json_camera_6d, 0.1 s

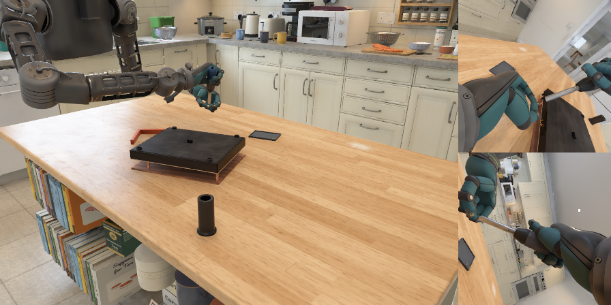R -11 -232 1295, 89 37 26, 20 -84 50, 0, tips 64 97 79, 21 35 79, 6 30 64, -11 32 67. L -80 -167 1427, -4 71 -70, -98 -16 -11, 0, tips 18 -40 106, 19 -52 108, 7 -44 68, -10 -41 61. Base. Camera 521, -1 -92 -38
{"right": {"position": [-0.011, -0.232, 1.295], "rotation": [-0.407, 0.394, 0.824, 0.198, -0.843, 0.501], "gripper": 0.000, "thumb": [0.064, 0.097, 0.079], "index": [0.021, 0.035, 0.079], "middle": [0.006, 0.030, 0.064], "ring": [-0.011, 0.032, 0.067]}, "left": {"position": [-0.080, -0.167, 1.427], "rotation": [0.190, -0.684, -0.704, -0.981, -0.162, -0.107], "gripper": 0.000, "thumb": [0.018, -0.040, 0.106], "index": [0.019, -0.052, 0.108], "middle": [0.007, -0.044, 0.068], "ring": [-0.010, -0.041, 0.061]}, "base": [0.000, 0.000, 0.000]}

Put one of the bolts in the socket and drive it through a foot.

{"right": {"position": [-0.011, -0.232, 1.295], "rotation": [-0.410, 0.392, 0.824, 0.201, -0.842, 0.500], "gripper": 0.000, "thumb": [0.065, 0.096, 0.080], "index": [0.021, 0.036, 0.074], "middle": [0.005, 0.032, 0.060], "ring": [-0.011, 0.034, 0.063]}, "left": {"position": [-0.078, -0.169, 1.424], "rotation": [0.192, -0.702, -0.686, -0.981, -0.164, -0.107], "gripper": 0.000, "thumb": [0.019, -0.047, 0.102], "index": [0.021, -0.046, 0.104], "middle": [0.007, -0.044, 0.066], "ring": [-0.010, -0.042, 0.059]}, "base": [0.000, 0.000, 0.000]}
